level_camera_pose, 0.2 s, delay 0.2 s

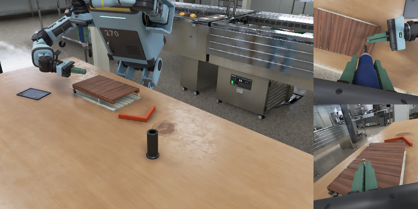R -380 500 1399, 97 15 -18, -18 1 -98, 2. L -360 329 1402, 1 100 0, -79 1 61, 34. Base. Camera 619, 0 44 90, 100 0 0
R405625600597515482482501402002 L410582601501600500421501561034 B500500500

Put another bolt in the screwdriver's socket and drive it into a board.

R406625600597515482482500402003 L410584601501600500421501561020
